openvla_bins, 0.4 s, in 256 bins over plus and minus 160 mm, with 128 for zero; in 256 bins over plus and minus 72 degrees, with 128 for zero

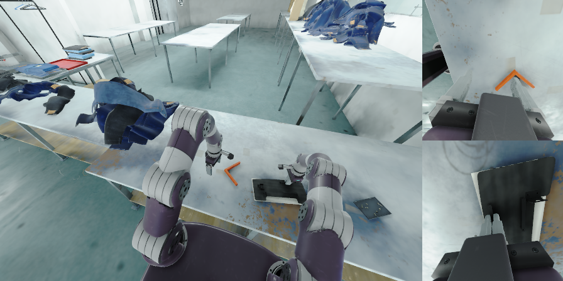R 478 258 876, 0 70 72, -8 71 -69, 6. L 15 150 806, 0 70 71, 51 -61 60, 88. Base. Camera 840, 0 -70 -71

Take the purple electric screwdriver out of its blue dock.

128 127 127 128 128 128 57 128 128 128 128 128 128 239 128 128 128
